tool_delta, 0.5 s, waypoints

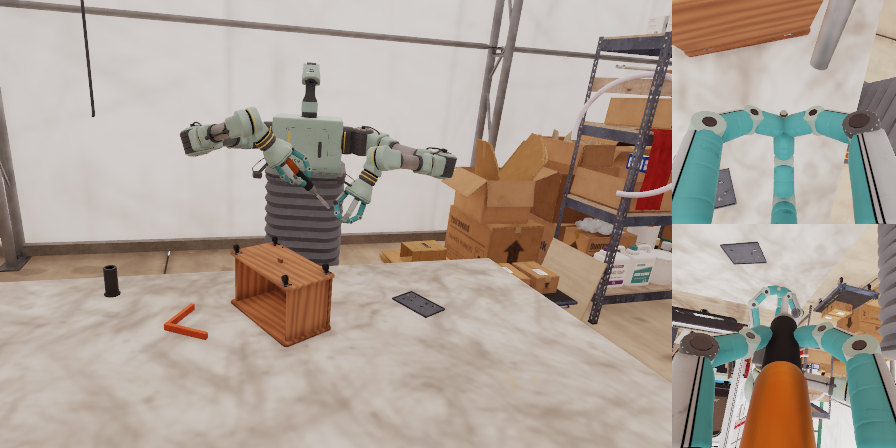R -83 315 1372, 67 71 22, -8 -23 97, 22, tips 0 -20 144, 16 9 144, -17 9 144. L 47 454 1408, -47 87 -17, -78 -31 54, 0, tips 0 7 133, 6 -4 133, -6 -4 132. Base. Camera 705, 2 31 95, 100 -6 0

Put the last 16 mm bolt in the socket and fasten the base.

R499500499500500500485t500528483i466480472m533481472 L506517495498502519500t500496497i495505496m503502498 B500500500
